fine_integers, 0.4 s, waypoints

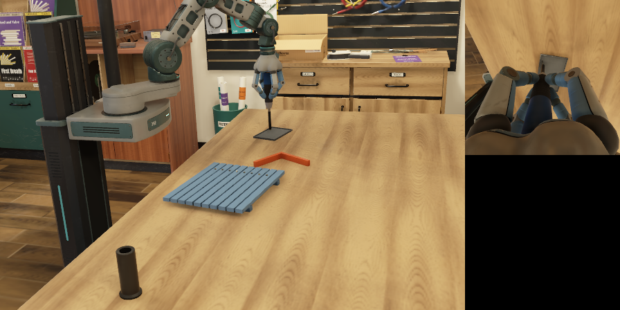R 467 428 908, 0 -1 -100, 62 -79 1, 24, tips 0 -22 155, 20 0 155, 0 21 155, -21 0 155. Base. Camera 994 -1666 1400, -30 90 -32, 95 30 -5
46736,42788,90825,29601,10185,16,2410,0,-2226,15529,1967,0,15531,0,2084,15509,-2074,0,15504,0,0,0

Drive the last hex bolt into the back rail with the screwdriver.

46599,43153,90710,29823,9527,4,916,-100,-221,14471,-931,100,13636,-400,-1115,13360,1080,100,13402,-8,4,-3
